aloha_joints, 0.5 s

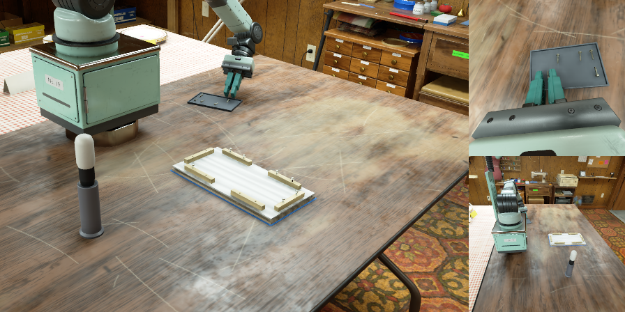R joints -95 84 -14 55 -6 89 -24, 85 427 31, 30 -71 -64, -92 -39 0, 12. Camera 1155 -823 655, -57 68 -46, 75 66 5
[-1.652, 1.461, -0.246, 0.955, -0.101, 1.546, -0.412, 0.13]

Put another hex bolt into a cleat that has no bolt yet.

[-1.649, 1.469, -0.244, 0.980, -0.103, 1.511, -0.408, 0.13]
